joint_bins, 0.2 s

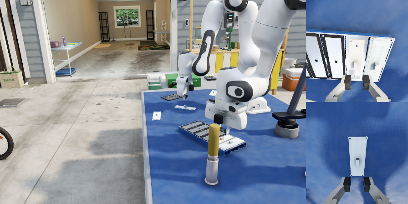R joints -17 6 5 160 -2 14 20, 426 -431 838, -1 0 -100, -50 -87 0, 24. L joints 28 11 16 154 -11 16 -93, 345 68 836, 0 0 -100, -55 83 -1, 22. Camera 710 1047 1322, -5 -94 -33, -100 6 -3

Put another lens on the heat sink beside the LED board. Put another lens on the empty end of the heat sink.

130 141 124 126 122 117 132 75 117 94 137 144 165 145 115 69
